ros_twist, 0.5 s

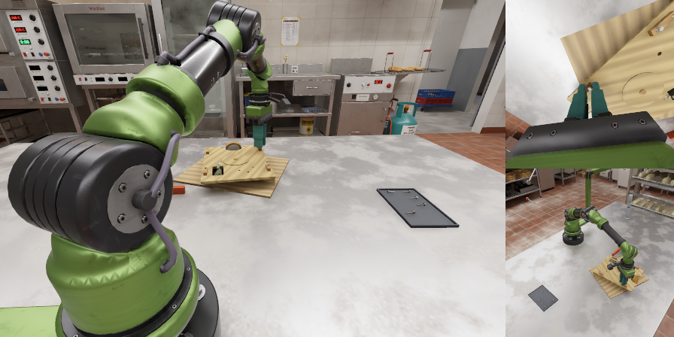R 557 -166 64, 0 0 -100, -88 47 0, 12. Camera -174 -122 314, 90 -2 -43, -3 -100 -1

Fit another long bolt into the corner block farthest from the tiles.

twist: {linear: {x: 0.001, y: 0.000, z: -0.001}, angular: {x: 0.00, y: 0.00, z: 1.88}}
gripper: {position: 0.012}
